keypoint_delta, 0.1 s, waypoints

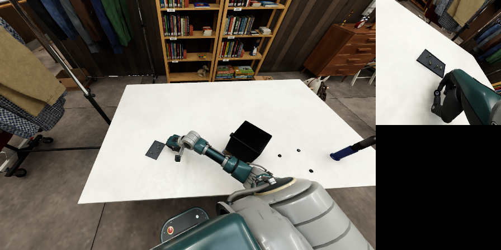R -89 704 357, -3 100 7, -89 -6 46, 5, tips 18 32 106, 18 60 108, 6 44 70, -10 41 62, -21 39 57. Base. Head -22 52. Camera 715, 0 79 61, 100 0 0

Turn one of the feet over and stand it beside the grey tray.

R518507539458488420466489416t500501499i500498499m500500500r500500500l500500501 B500500500 E496500
